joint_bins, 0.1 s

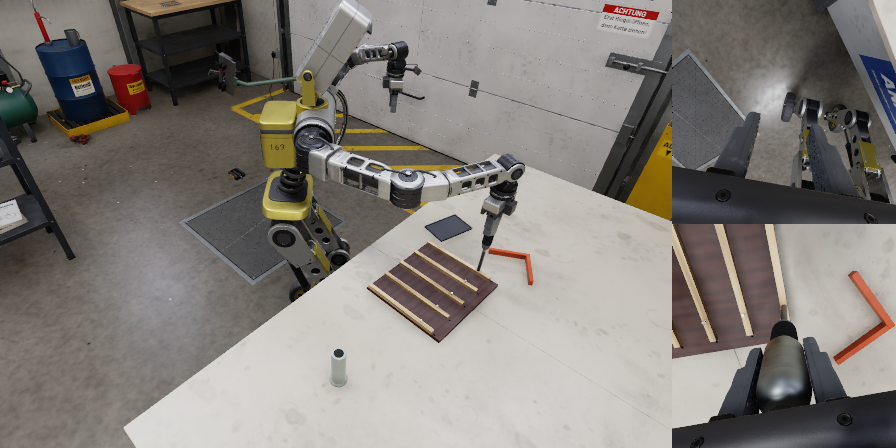R joints 88 35 -83 55 -95 94 -118, 583 -305 203, 0 0 -100, 68 73 0, 35. L joints 109 72 -83 123 -71 107 54, 331 290 320, 0 1 -100, 1 -100 -1, 44. Torso joints 405. Base. Camera 139 -1284 1011, -1 77 -63, 100 2 0

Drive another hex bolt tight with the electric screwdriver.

131 129 129 129 129 131 128 59 128 128 128 128 128 128 128 102 128 128 128 128
